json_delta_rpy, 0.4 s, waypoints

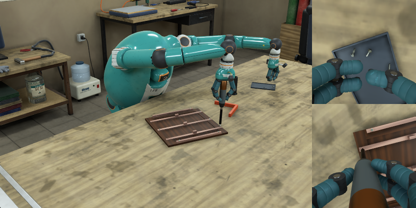R 640 -75 172, 0 -5 -100, -54 -84 4, 20, tips 0 -19 145, 12 17 146, -12 19 146. L 524 600 49, -3 8 -100, 7 -99 -9, 3, tips 0 11 129, 12 -9 130, -12 -9 131. Base. Camera 1507 -1330 813, -66 63 -41, 69 72 -1

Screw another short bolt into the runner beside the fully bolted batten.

{"right": {"position": {"x": -0.2, "y": 0.1, "z": 0.9}, "grip": 0.04, "thumb": {"thumb_x": 0.0, "thumb_y": 17.0, "thumb_z": -7.1}, "index": {"index_x": 0.0, "index_y": -12.0, "index_z": -4.0}, "middle": {"middle_x": 0.0, "middle_y": -16.6, "middle_z": -6.7}}, "left": {"position": {"x": 1.3, "y": -0.2, "z": -48.3}, "rotation": {"roll": -0.1, "pitch": -0.4, "yaw": -1.0}, "thumb": {"thumb_x": 0.0, "thumb_y": -0.7, "thumb_z": 0.2}, "index": {"index_x": 0.0, "index_y": 0.4, "index_z": 0.3}, "middle": {"middle_x": 0.0, "middle_y": 0.5, "middle_z": 0.1}}, "base": {"forward": -0.1, "left": 0.1, "turn_left": 0.0}}
